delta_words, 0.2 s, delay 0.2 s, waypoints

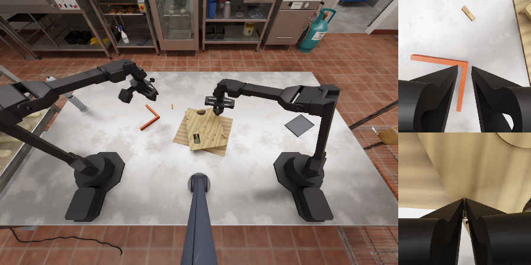R 104 604 473, 0 100 0, -99 0 17, 2. L -238 506 492, 11 98 14, 77 0 -64, 15. Head 0 60. Camera 1412, 0 87 50, 100 0 0

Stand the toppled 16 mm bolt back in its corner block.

R right 1 up 3 near 1 tipaway 0 close 2 L right 6 up 1 tipnear 1 cw 1 tipright 1 open 1 E499500
